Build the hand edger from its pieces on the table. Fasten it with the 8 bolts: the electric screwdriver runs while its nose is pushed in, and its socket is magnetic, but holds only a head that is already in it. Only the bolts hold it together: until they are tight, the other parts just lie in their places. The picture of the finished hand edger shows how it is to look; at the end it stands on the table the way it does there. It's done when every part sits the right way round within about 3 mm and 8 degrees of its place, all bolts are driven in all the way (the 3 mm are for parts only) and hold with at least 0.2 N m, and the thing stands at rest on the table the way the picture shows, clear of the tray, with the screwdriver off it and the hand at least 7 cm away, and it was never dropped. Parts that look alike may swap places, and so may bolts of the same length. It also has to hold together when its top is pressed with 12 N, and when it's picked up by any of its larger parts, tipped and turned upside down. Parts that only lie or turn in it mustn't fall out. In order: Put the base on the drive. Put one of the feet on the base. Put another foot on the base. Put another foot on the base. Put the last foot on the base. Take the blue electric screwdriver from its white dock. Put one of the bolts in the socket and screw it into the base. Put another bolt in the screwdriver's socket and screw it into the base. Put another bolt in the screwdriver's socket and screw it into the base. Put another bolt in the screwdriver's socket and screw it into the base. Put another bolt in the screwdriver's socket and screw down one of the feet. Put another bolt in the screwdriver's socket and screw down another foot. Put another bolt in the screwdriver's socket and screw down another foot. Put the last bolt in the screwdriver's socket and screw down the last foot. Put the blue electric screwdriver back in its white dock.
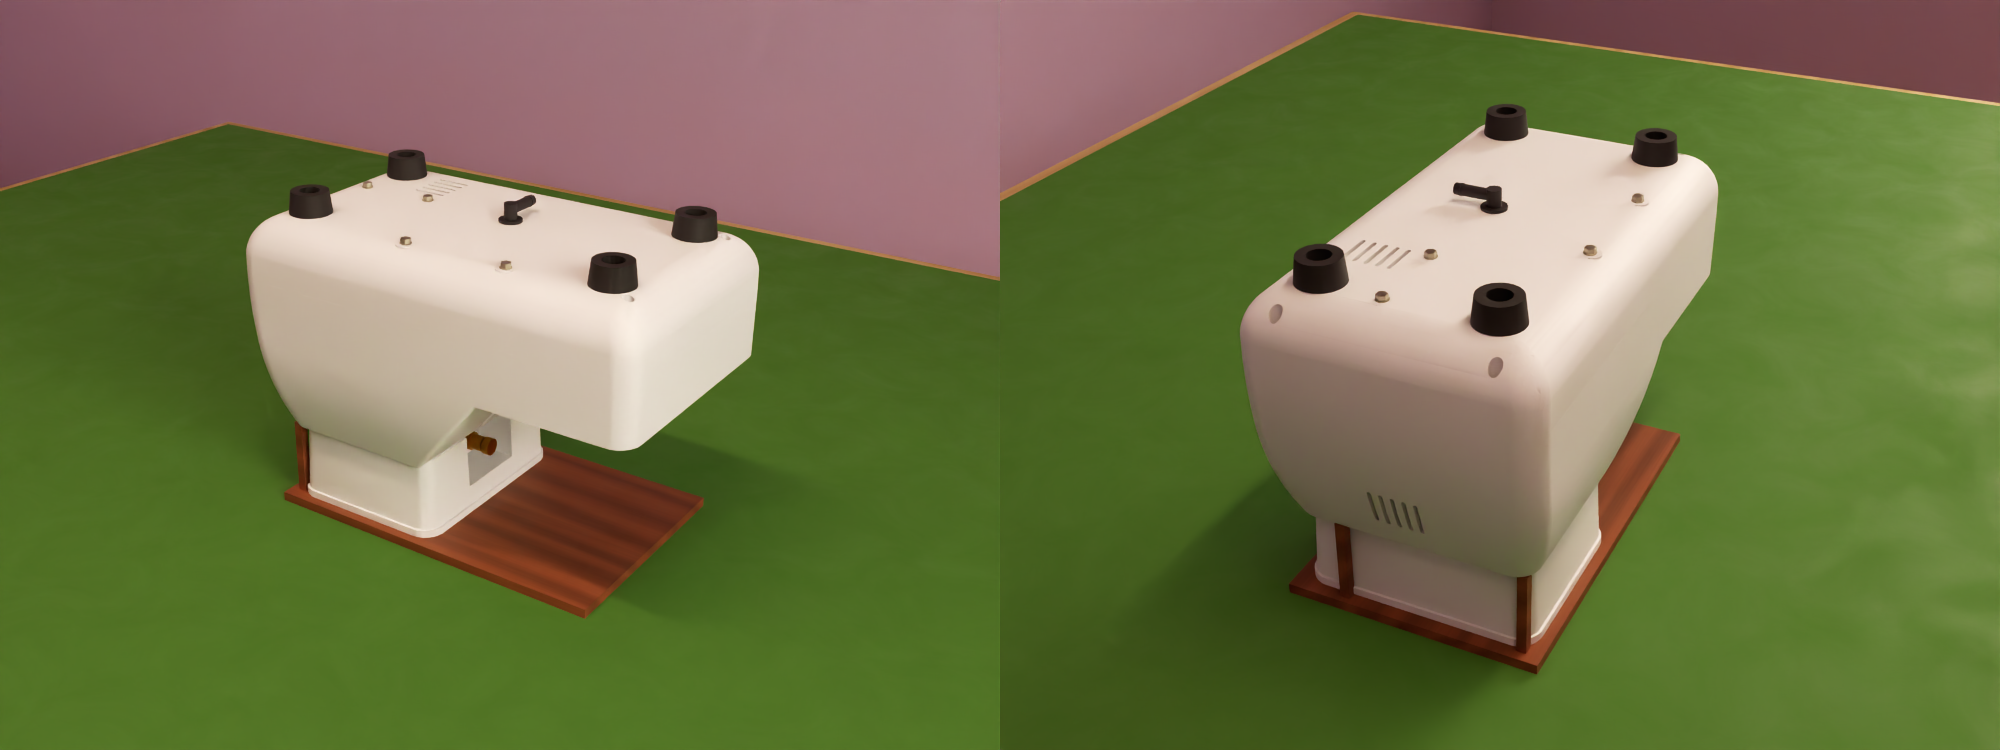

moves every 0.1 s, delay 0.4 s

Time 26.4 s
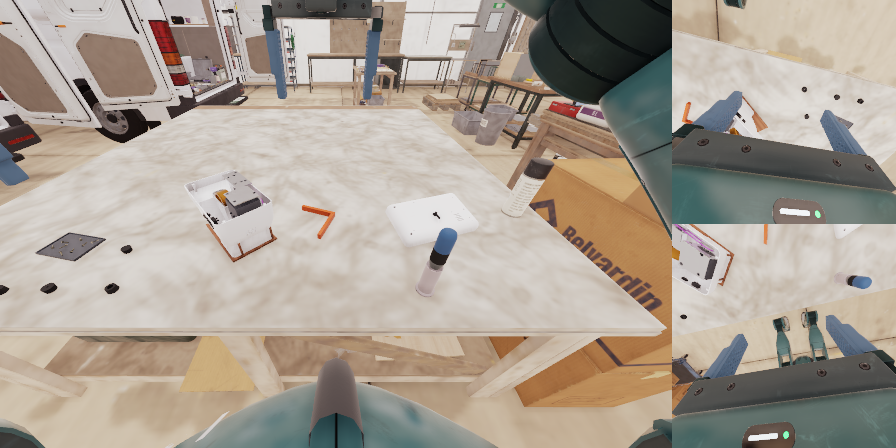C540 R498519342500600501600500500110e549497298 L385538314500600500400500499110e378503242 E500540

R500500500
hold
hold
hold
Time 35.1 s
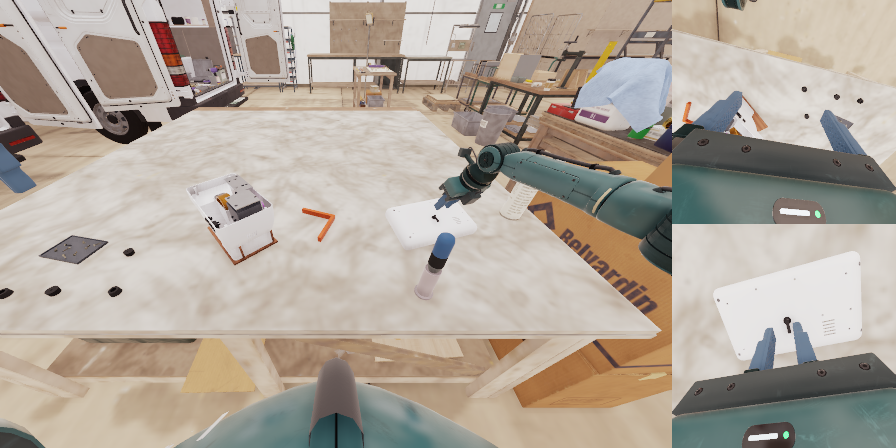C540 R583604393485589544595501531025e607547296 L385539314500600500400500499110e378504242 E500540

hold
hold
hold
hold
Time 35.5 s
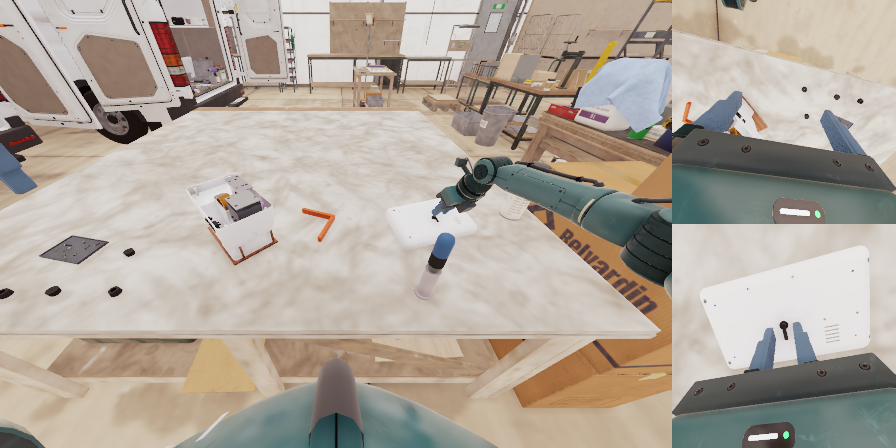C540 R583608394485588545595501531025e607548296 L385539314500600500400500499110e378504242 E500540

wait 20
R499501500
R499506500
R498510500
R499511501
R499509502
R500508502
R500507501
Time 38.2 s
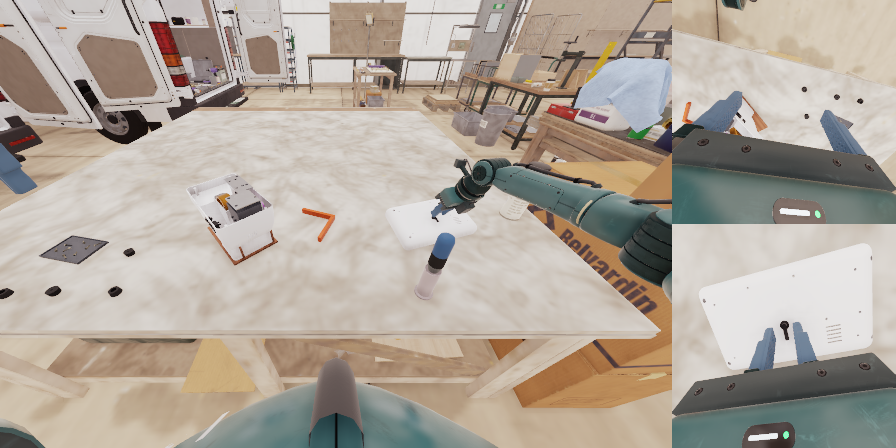C540 R583610394485588545595501531025e606549297 L385539314500600500400500499110e378504242 E500540

R500505501
hold
hold
R500499500500500499474
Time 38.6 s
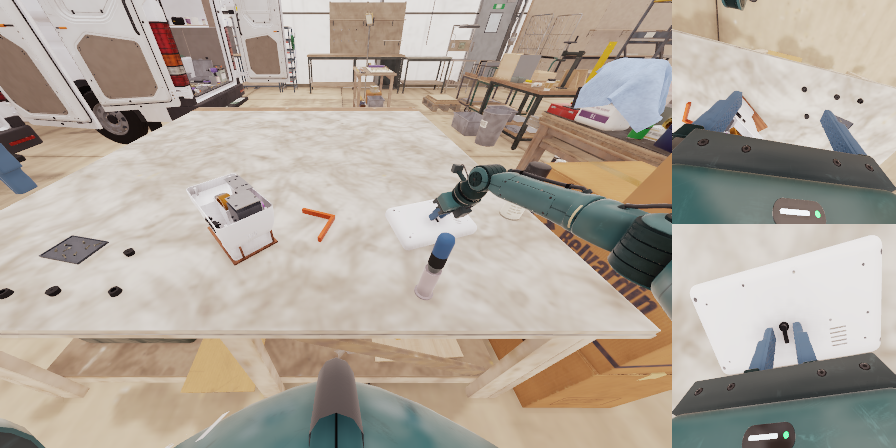C540 R583614394485588545595501531025e605551297 L385539314500600500400500499110e378504242 E500540

hold
R500500500500500500500
hold
hold
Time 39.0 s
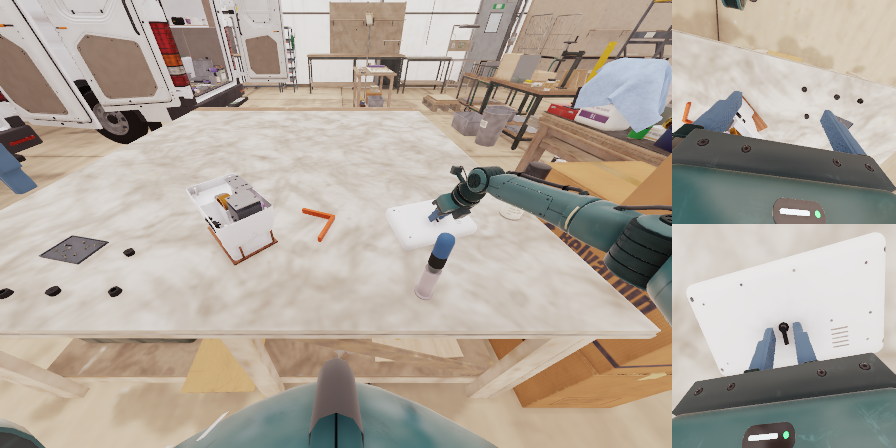C540 R583614395485588545595500531025e604552297 L385539314500600500400500499110e378504242 E500540

hold
hold
hold
hold
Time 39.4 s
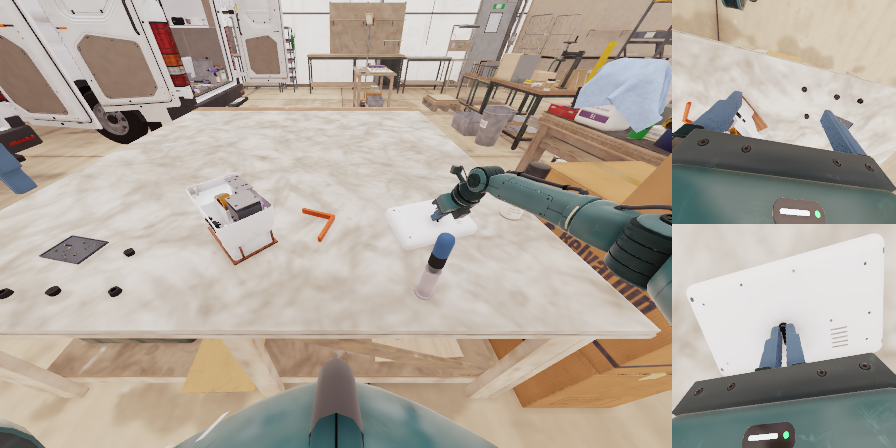C540 R583614395485588545595500531007e604552297 L385539314500600500400500499110e378504242 E500540

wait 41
R500498500
R500494500
R500485500500502500500
R501474501500505500500
R501465500499509501500
R500459500498512501500
R501457499497515501500e498475503
R501457499496518501500 Le500500500
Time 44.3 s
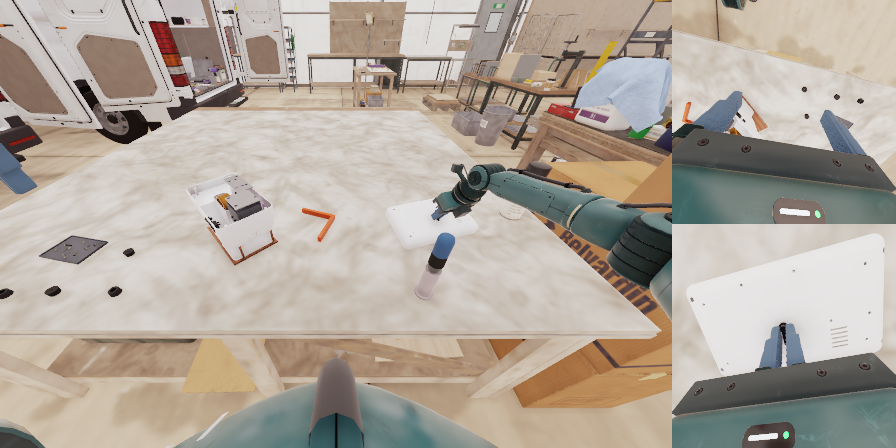C540 R583610394487588545596500529007e605549297 L385539314500600500400500499110e378504241 E500540

R502457499497519501500e493476505
R503459499496518501500
R503454499497518501500
R502457498497518501500
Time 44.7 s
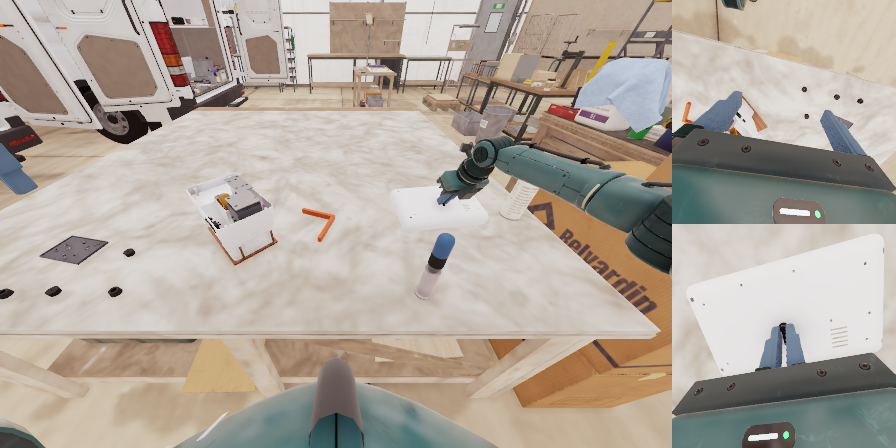C540 R583595394494590543600502509007e605542298 L385541314500600500400500499110e377505241 E500540

R501460499497517501500
R500464500497515501500
R500473500498511500500
R500482500499507500500
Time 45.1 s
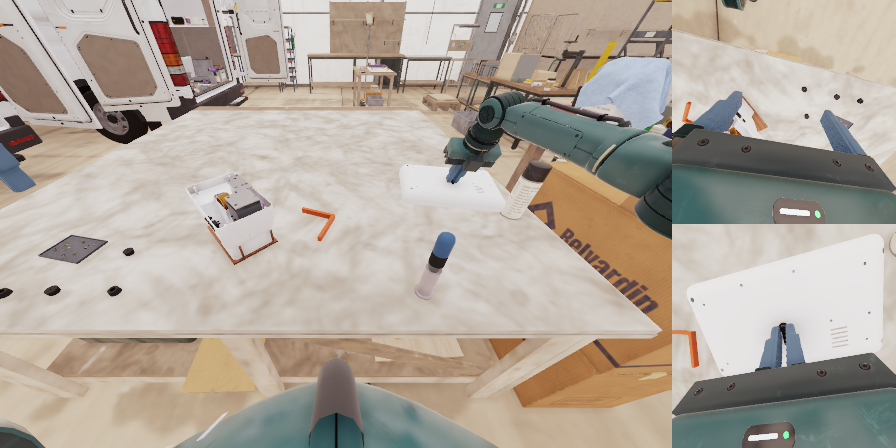C540 R584575394504592538598503481007e600530300 L385539314500600500400500499110e378503242 E500540

R500491500
R500496500500501500500
hold
hold
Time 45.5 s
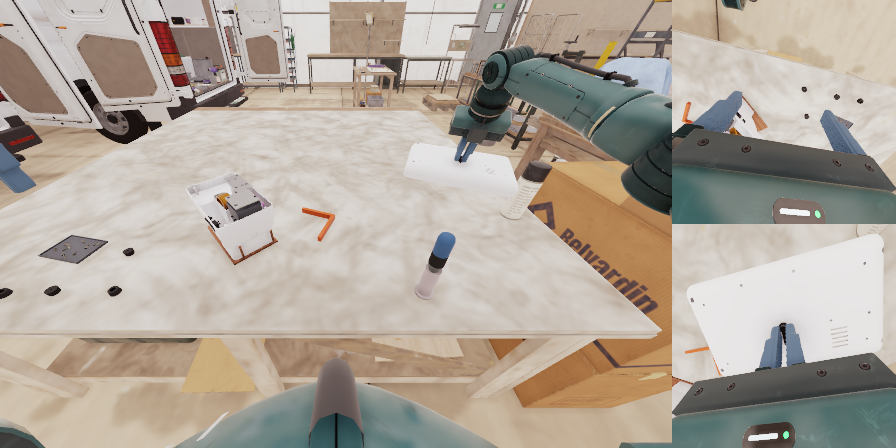C540 R585562394510594533593503462007e593524303 L385539314500600500400500499110e378503242 E500540

hold
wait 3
B500502500
B501505500
B501508500
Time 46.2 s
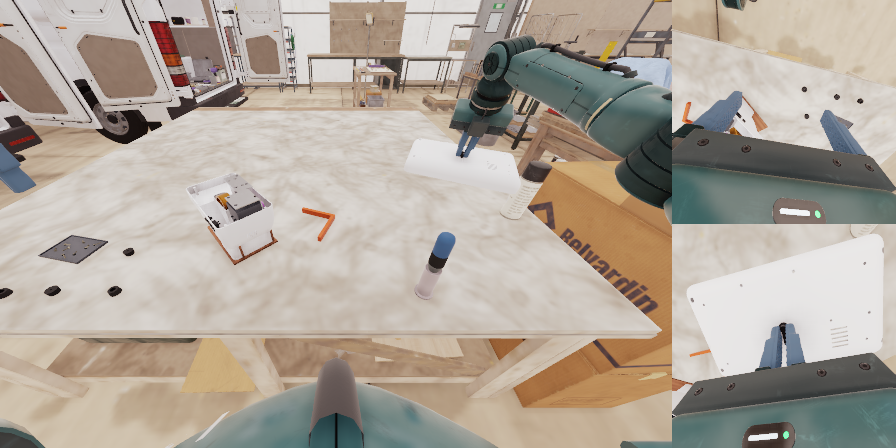C540 R585560394510594533592503461007e592524303 L385539314500600500400500499110e378503242 E500540

B501511500
B501513500
B502515500
B502518500
B502520500
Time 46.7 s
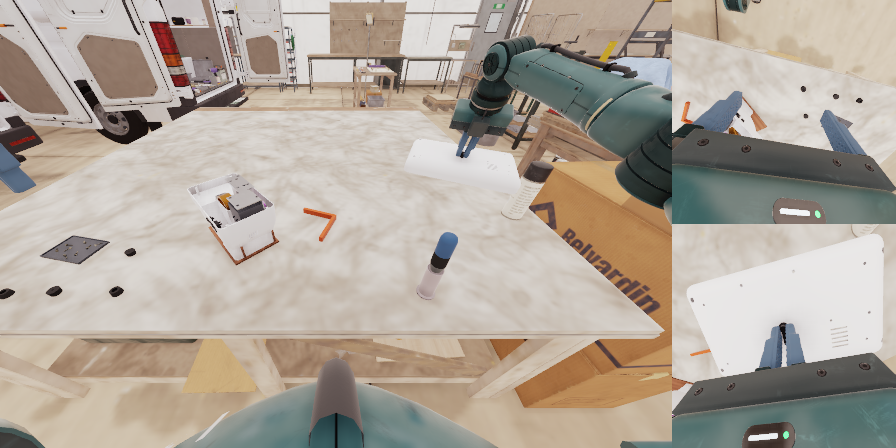C540 R585560394510594532592503461007e592524303 L385539314500600500400500499110e377503241 E500540

B502522500
B503524500
B503527500
B503529500
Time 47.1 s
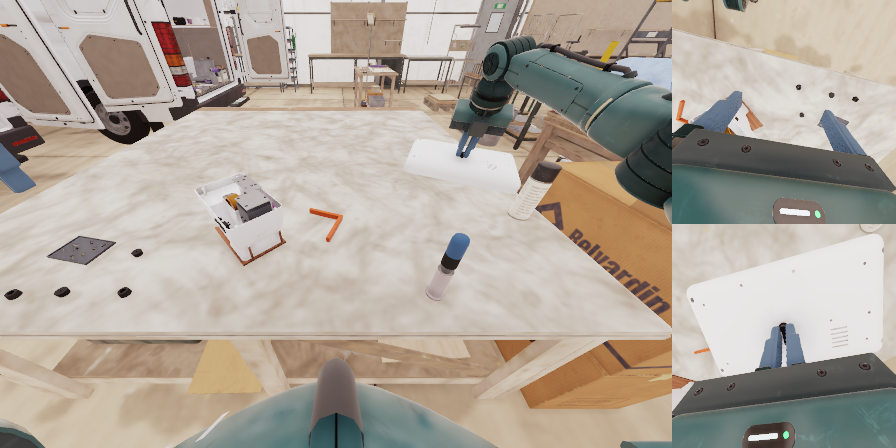C540 R585560394510594532592503461007e591524303 L385539314500600500400500499110e377503242 E500540

B503531500
B504532500
B504533500
B504535500
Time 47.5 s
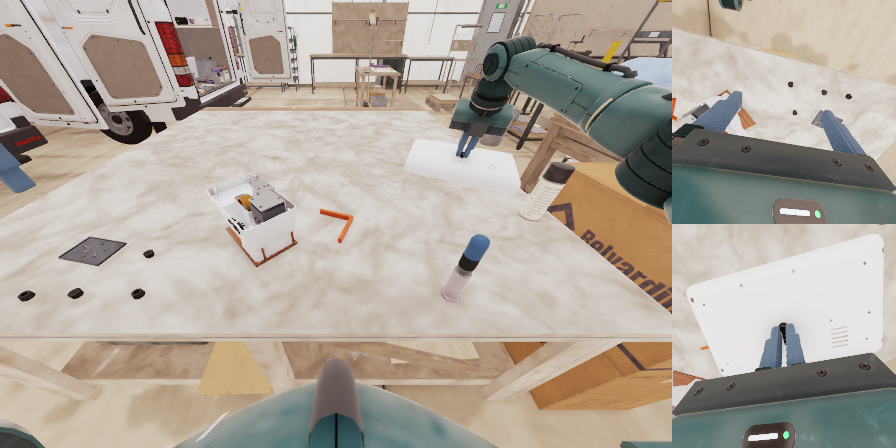C540 R585560394510594532592503461007e591524303 L385539314500600500400500499110e376503242 E500540

B504537500
B504538500
B504538500
B504539500
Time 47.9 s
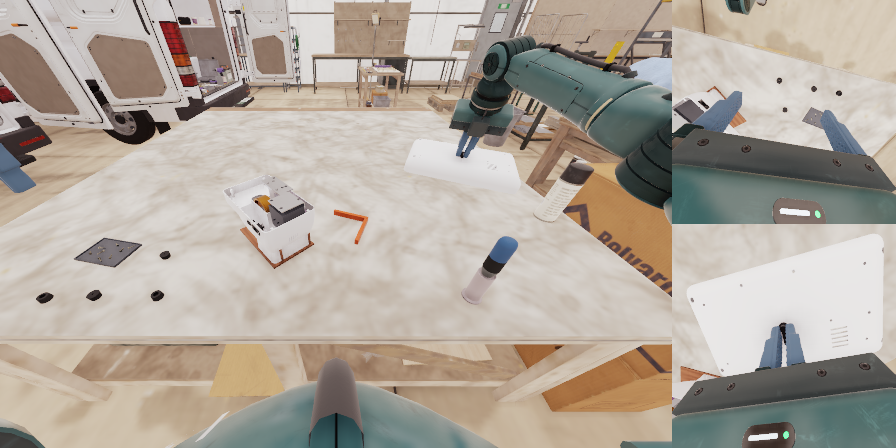C540 R585560394510594532592503461007e590524303 L385539314500600500400500499110e376503242 E500540

B505540500
B505540500
B505541500
B504541500
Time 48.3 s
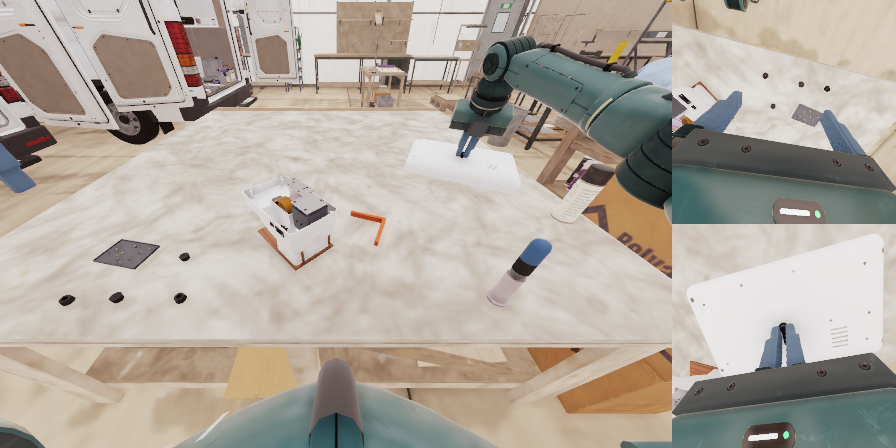C540 R585560394510594533592503461007e590524303 L385539314500600500400500499110e375503242 E500540

B504541500
B504541500
B504540500
B505540500
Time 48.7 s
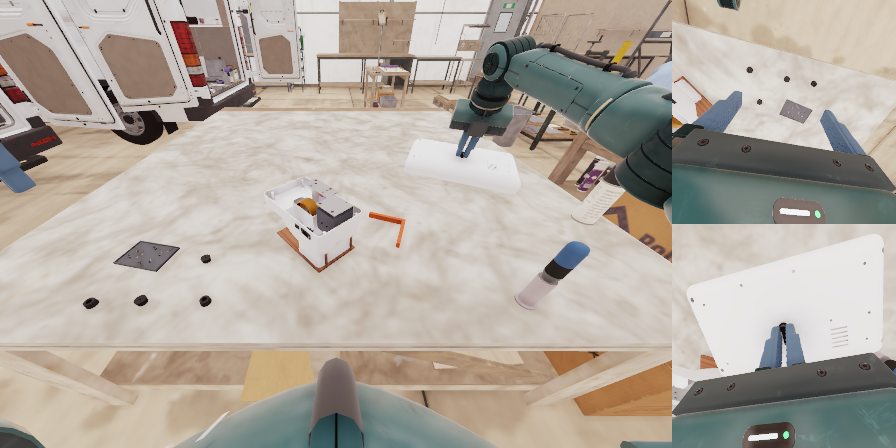C540 R585560394510594532592503461007e590524303 L385539314500600500400500499110e376503242 E500540

B505539500
B504538500
B504536500
B504536500
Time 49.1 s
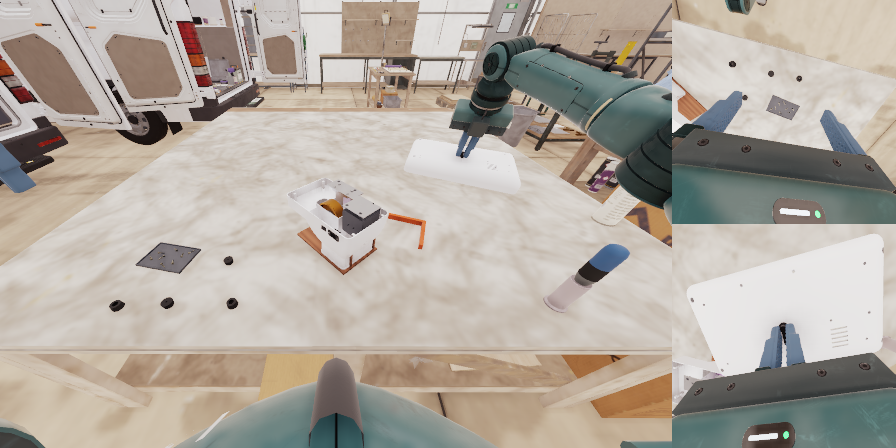C540 R585560394511594532592503461007e590524303 L385539314500600500400500499110e376503242 E500540

B504535500
B503533500
B503531500
B503529500
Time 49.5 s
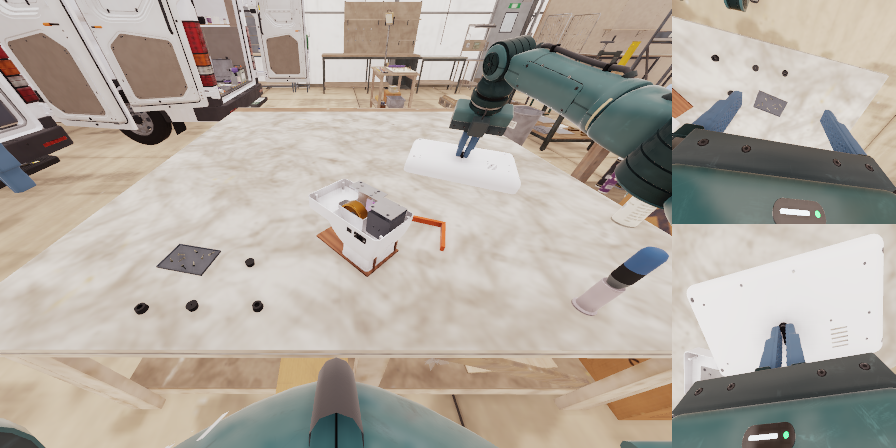C540 R585560394510594533592503461007e590524303 L385539314500600500400500499110e376504242 E500540

B503528500
B503526500
B503524500
B503521500
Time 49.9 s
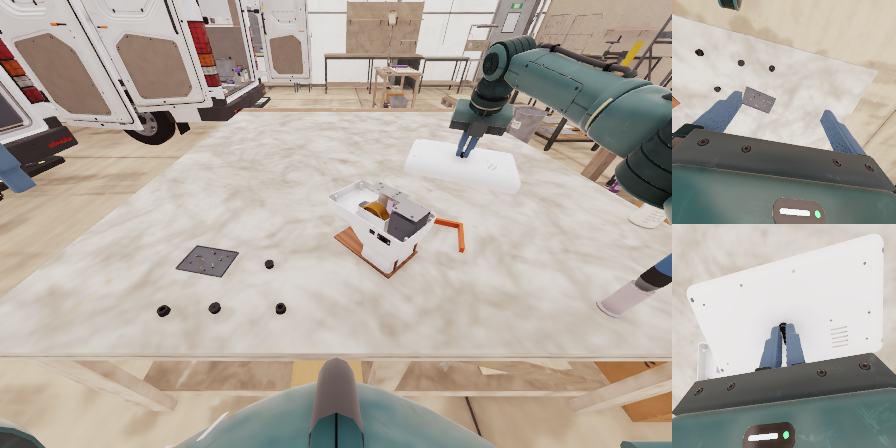C540 R585560394510594533592503461007e591524303 L385539314500600500400500499110e376504242 E500540

B502519500
B502517500
B501514500
B501511500
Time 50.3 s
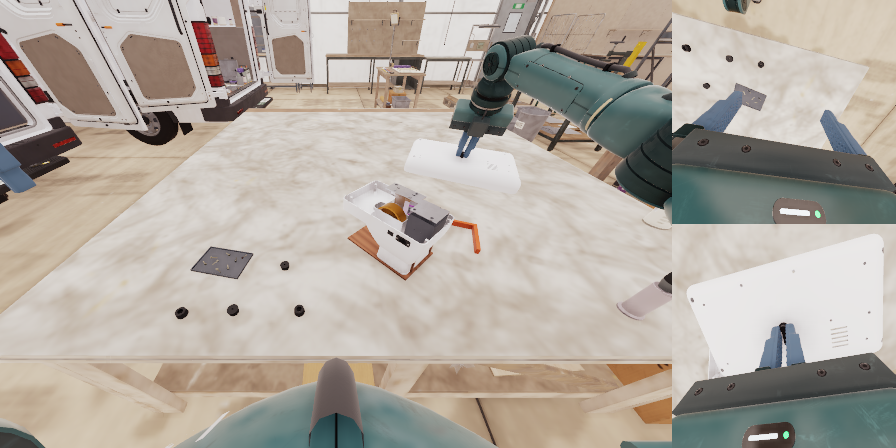C540 R585560394511594533592503461007e591524303 L385539314500600500400500499110e377503242 E500540

B501509500
B501507500
hold
hold
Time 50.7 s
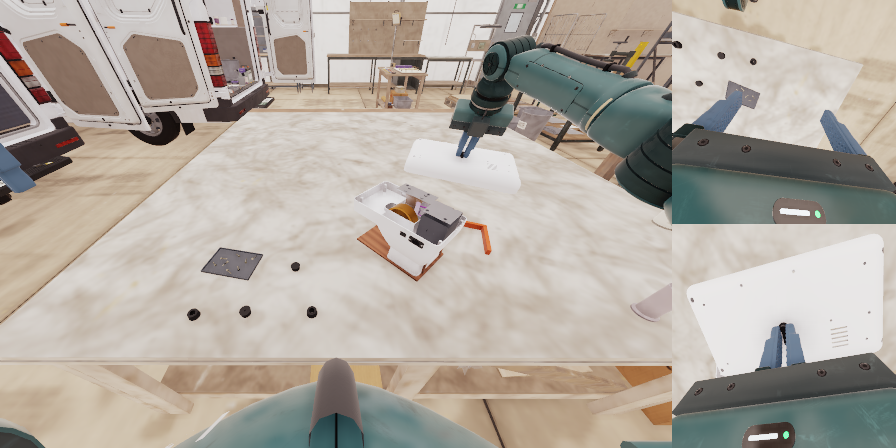C540 R585560394511594532592503461007e592524303 L385539314500600500400500499110e377503242 E500540

hold
hold
hold
hold
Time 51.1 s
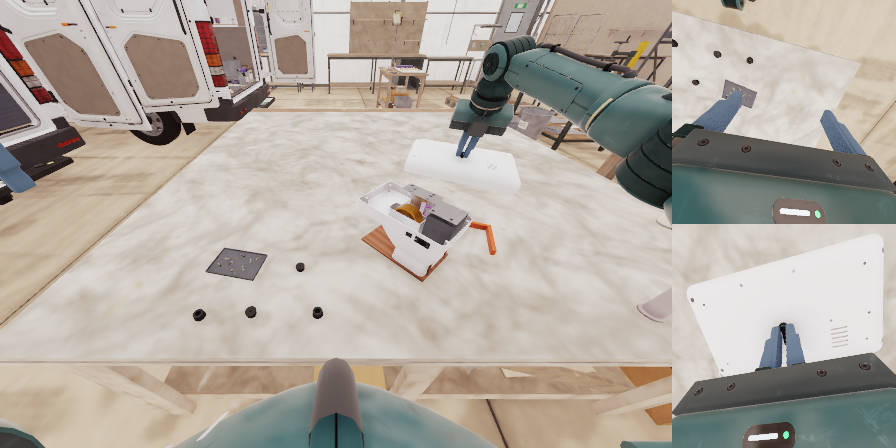C540 R585560394511594532592503461007e593524303 L385539314500600500400500499110e378503241 E500540

hold
hold
hold
hold
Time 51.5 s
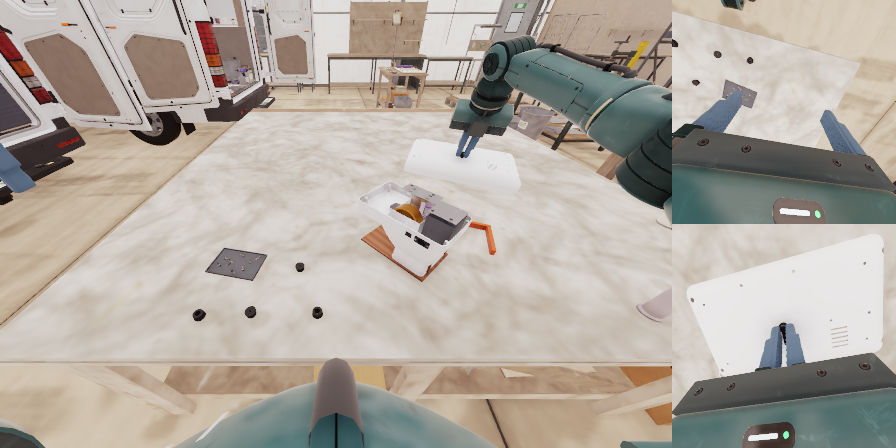C540 R585560394510594532592503461007e592524303 L385539314500600500400500499110e378503242 E500540

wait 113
R498499499
R496499498500501500500
R490498495499504500500
R481497490499507500500
R471494486499509500500
R465491483498511501500
R460491481497513501500
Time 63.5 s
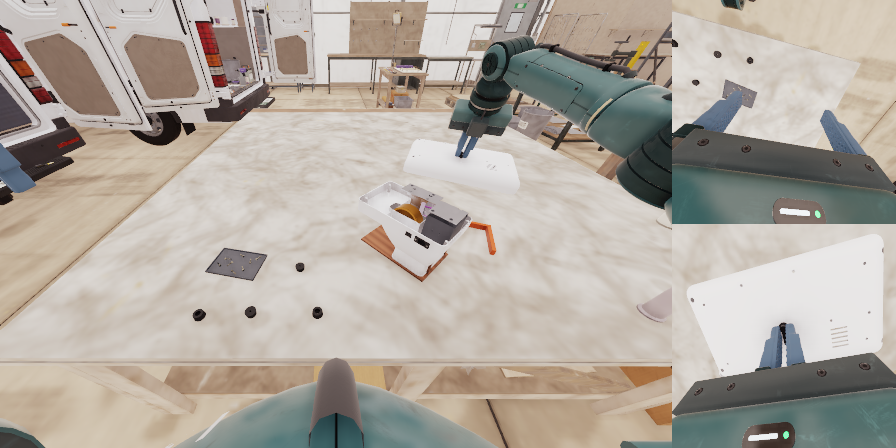C540 R584560393511594532591503459007e592524303 L385539314500600500400500499110e378503242 E500540

R458493480497514501500
R461498481497514501500e485493504
R466504482497513501500
R474510486498511500500
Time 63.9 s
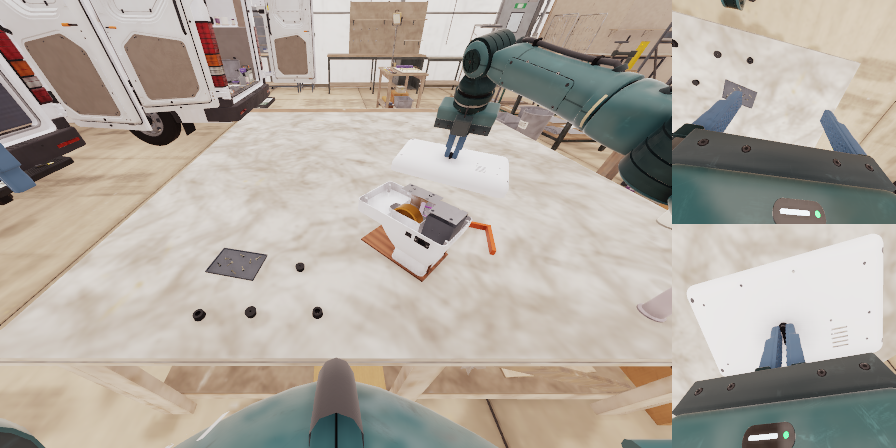C540 R571558387515595528584503446007e590521304 L385539314500600500400500499110e378503242 E500540

R483515491498508501500
R491516495
R497512497499502500500
R500505499
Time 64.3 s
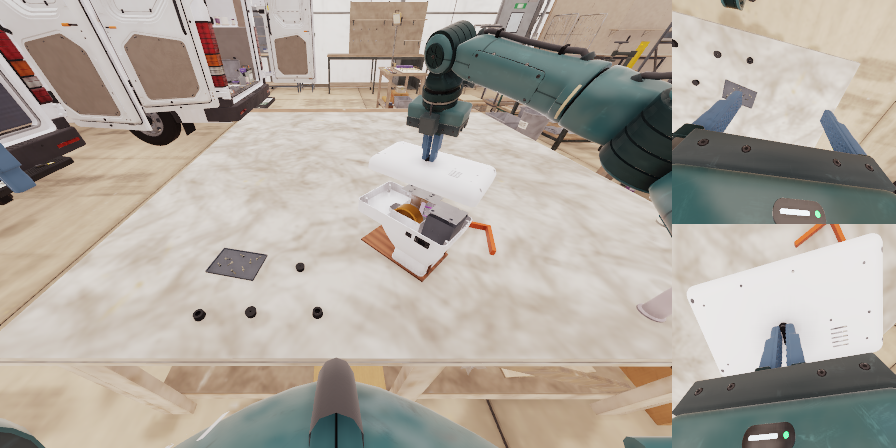C540 R556558379519596520572501430007e584520305 L385539314500600500400500499110e378504242 E500540

hold
R500500500
hold
hold
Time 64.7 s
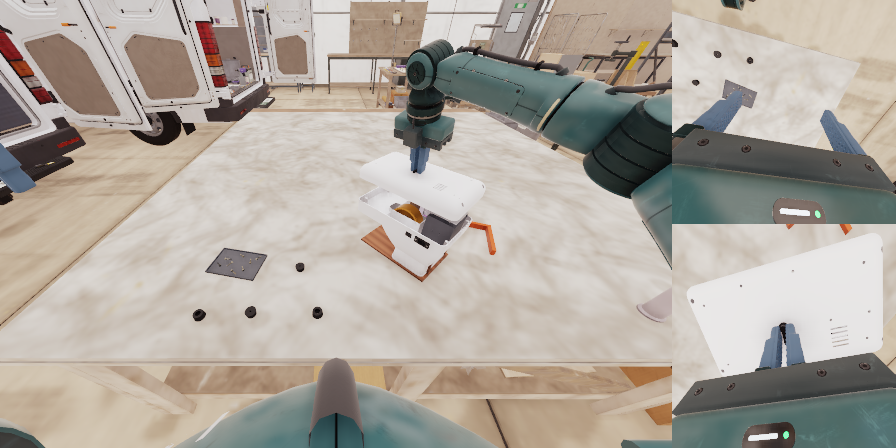C540 R552564377519597517567500426007e584522306 L385539314500600500400500499110e378504242 E500540

hold
hold
hold
hold
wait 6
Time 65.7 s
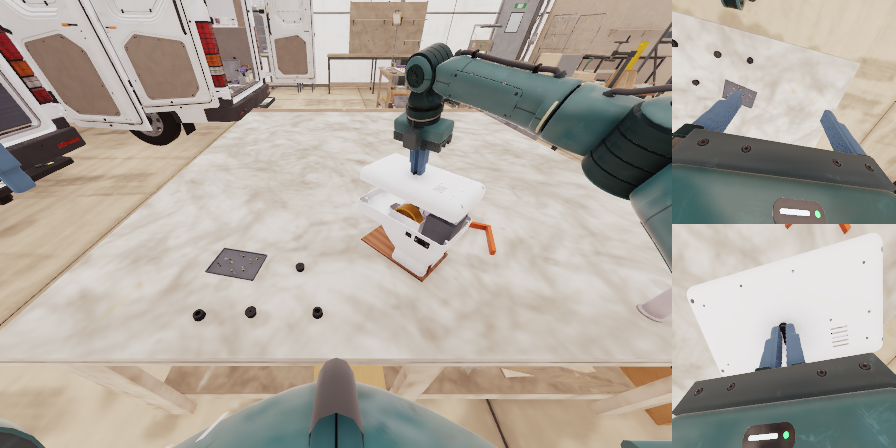C540 R552564377519597517567500426007e584523306 L385539314500600500400500499110e378504242 E500540

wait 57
R500502500501500500500
R501507500501501499500
R502512500501501499500
R501515499
R500515499
R499516500e502504500
R499516500
R500514499
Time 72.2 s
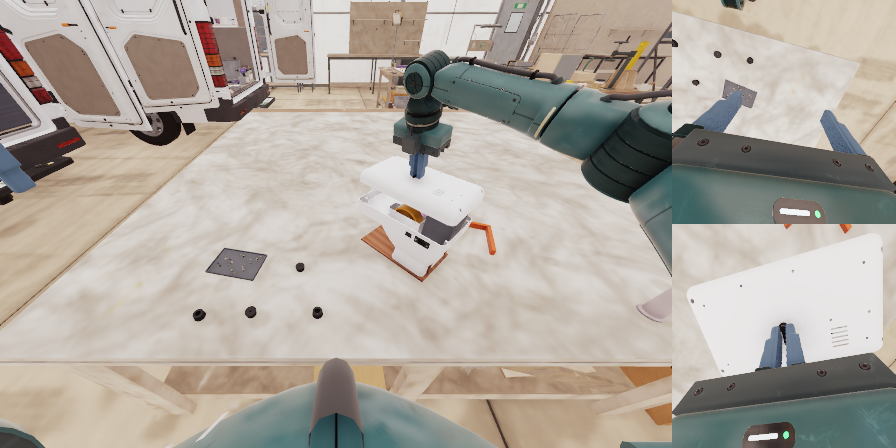C540 R553568377520596518567500425007e586525306 L385539314500600500400500499110e378504242 E500540

R500513499
R500511499
R499508500
R500505500
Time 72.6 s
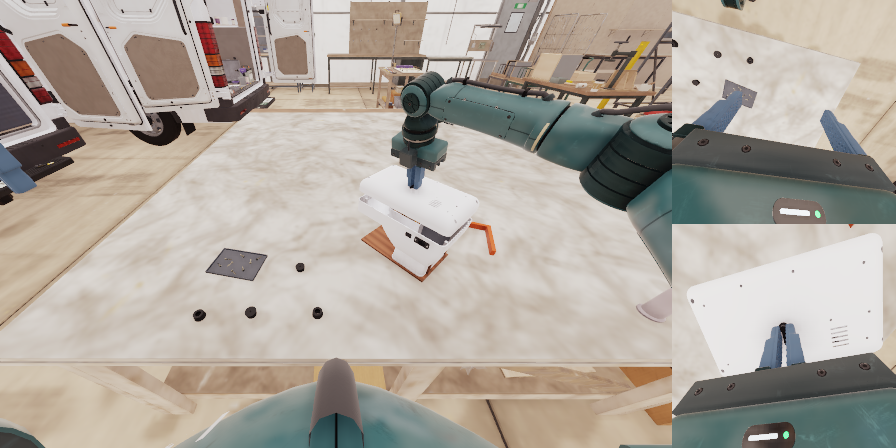C540 R552576377520596518567500425007e587528306 L385539314500600500400500499110e378504241 E500540

R500505500
R500505499
R500504500
R500504500
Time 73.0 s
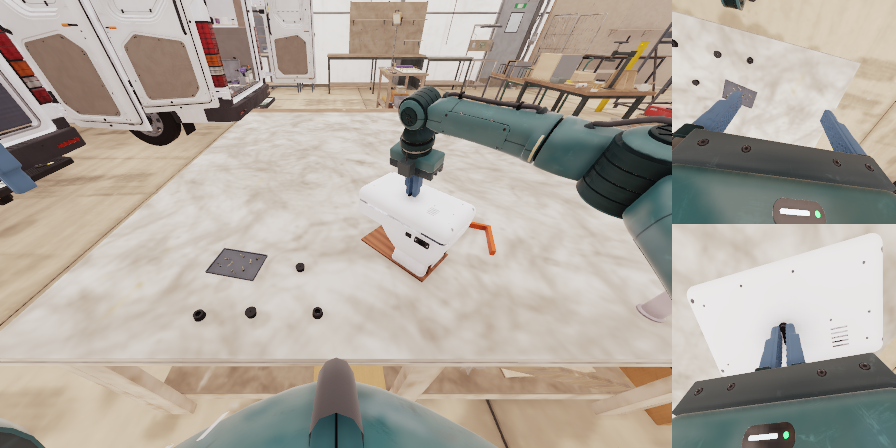C540 R552580377520596518567500425007e587530307 L385539314500600500400500499110e378504242 E500540

hold
R500503500
R500502500
hold
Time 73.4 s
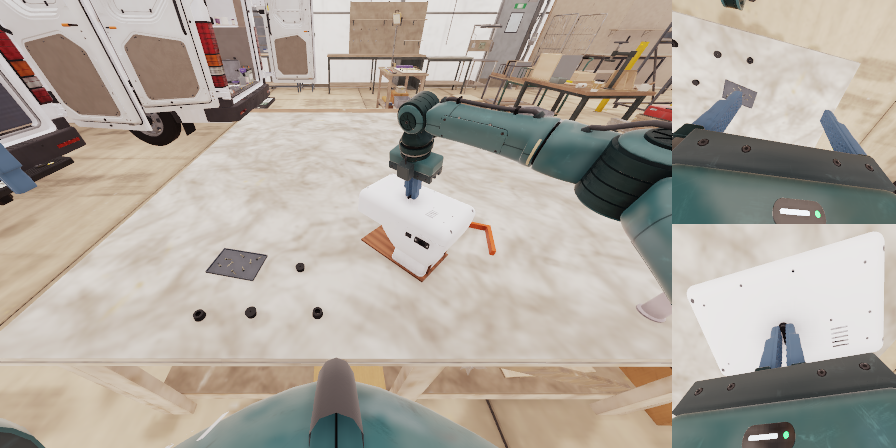C540 R552581377521596519567500425007e587530307 L385539314500600500400500499110e378504242 E500540

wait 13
R500503500
R500505499500500502500
R501506500
R503506500
R503506501
R502506502
R500506502
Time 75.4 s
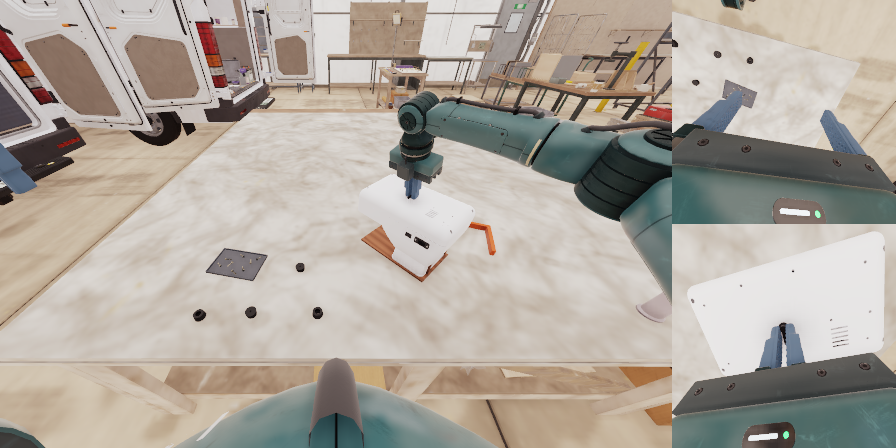C540 R553581377519596519567502425007e588530306 L385539314500600500400500499110e378504242 E500540

R499506502
R498505500
R497505499
R497505497
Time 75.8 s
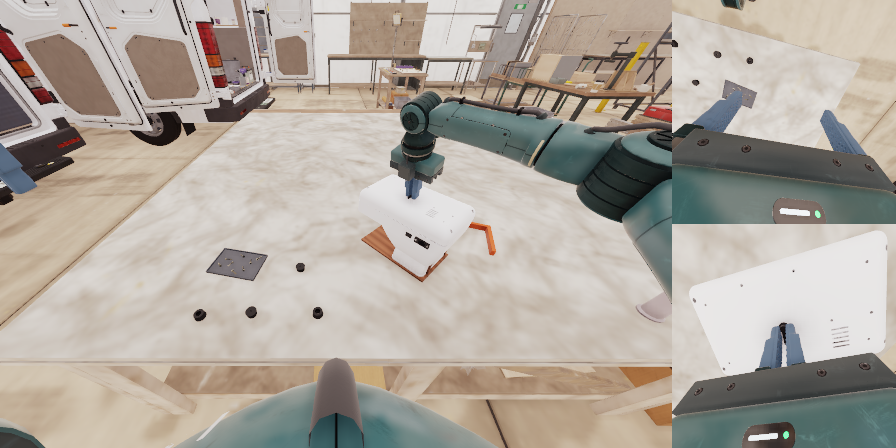C540 R553581377519596519567502425007e588531307 L385539314500600500400500499110e378504242 E500540

R499505496
R500504496
R501504496
R502504498
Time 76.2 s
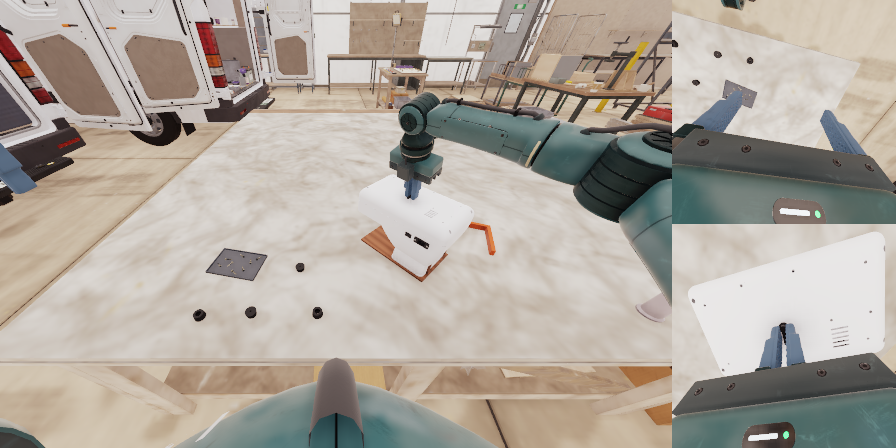C540 R552582377520596519566502425007e588531307 L385539314500600500400500499110e378504242 E500540

R502504499
R502504500
R500504500
R499503500
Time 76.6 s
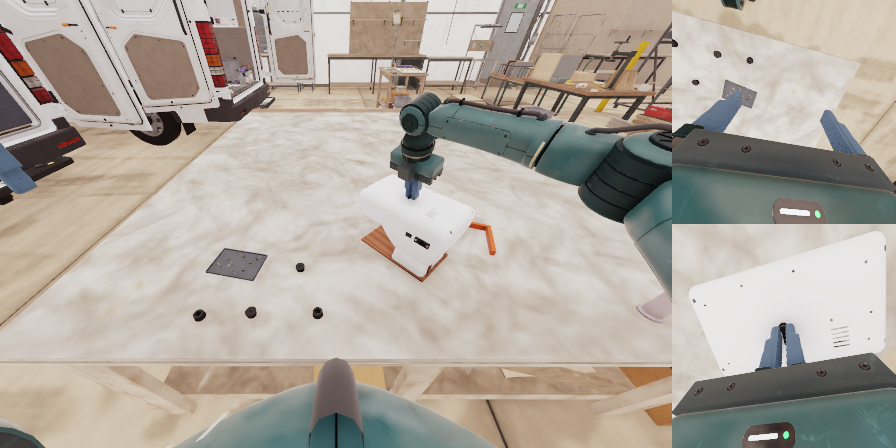C540 R553582377519596520567502425007e589531306 L385539314500600500400500499110e378504241 E500540

R499501499
R500500499
hold
hold
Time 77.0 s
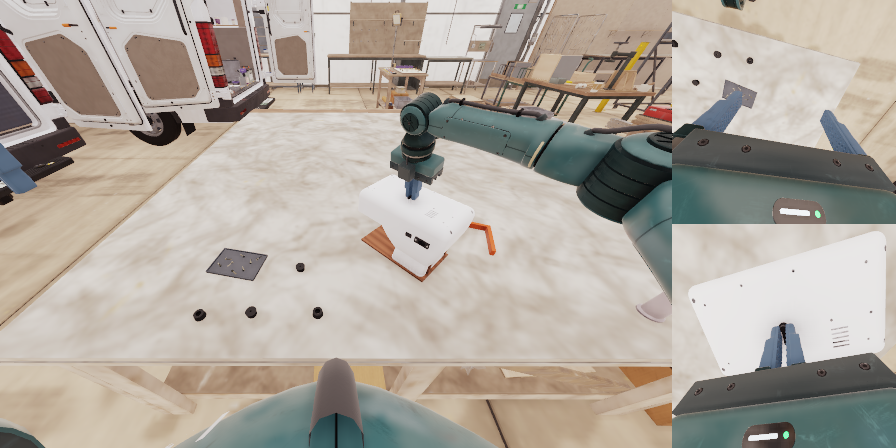C540 R553582377519596519567502425007e588531307 L385539314500600500400500499110e378504242 E500540

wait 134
L498502499501500499500
L497505498501500497500
L495508497501500496500
L494510497502500495500
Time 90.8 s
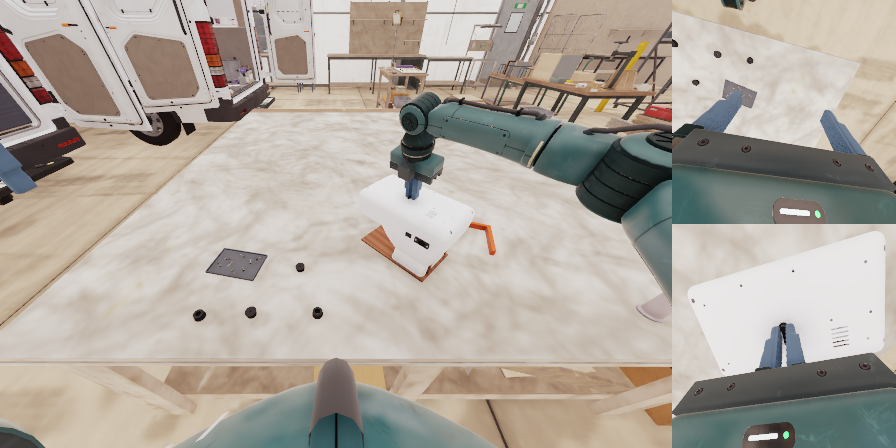C540 R553582377519596519567502425007e588531306 L385539314500600500400500499110e378504242 E500540

L495513497503501494500e492518492
Re499497500 L496515497503502492500
L497518498504502491500
L499522500504502490500e490530494
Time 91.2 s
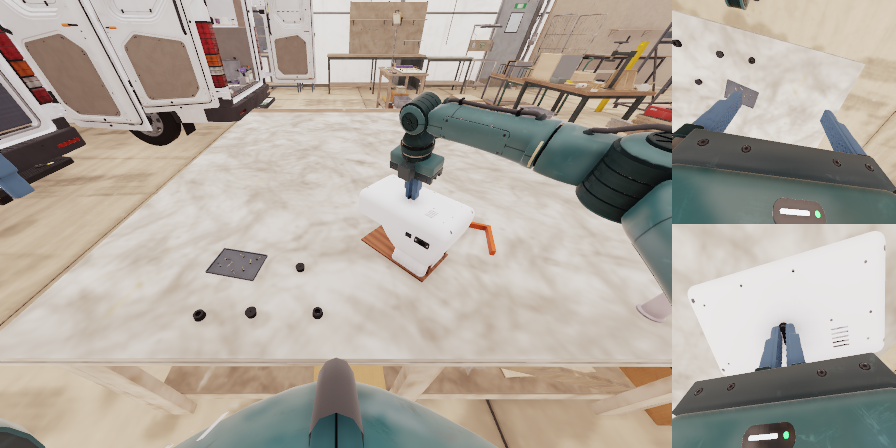C540 R553582377519596519567502425007e588531306 L383543313507600503400507499110e375509240 E500540

L503525502505504489500
L508526505505506488500e492537499
L514527508506507487500
L521527512507509487500
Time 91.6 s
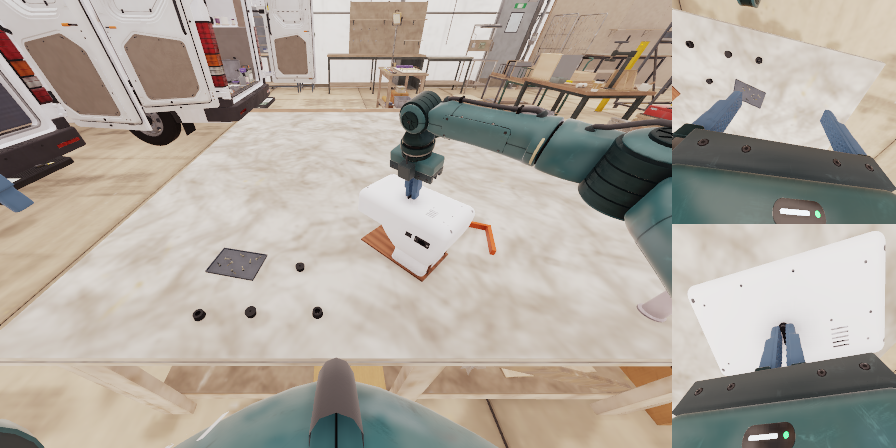C540 R553581377519596519567502425007e588530306 L382550312519598507402519503110e371520237 E500540

L529526516507510486500e499542513
L533526519506510487500e502541519
L535524521503509488500e505537524
L536522520500507490500e507529526
